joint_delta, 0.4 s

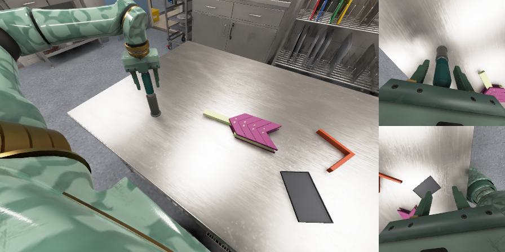R joints 117 67 -87 133 -117 122 105, 380 -268 225, 0 0 -100, -99 -17 0, 50. L joints 131 79 -119 106 -119 106 42, 456 445 158, 0 0 -100, 77 -64 0, 60. Torso joints 229. Base. Head 36 52. Camera 175 45 495, 50 36 -79, 59 -81 0

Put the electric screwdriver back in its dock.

L525499511499491546478500 B500500500 E500500
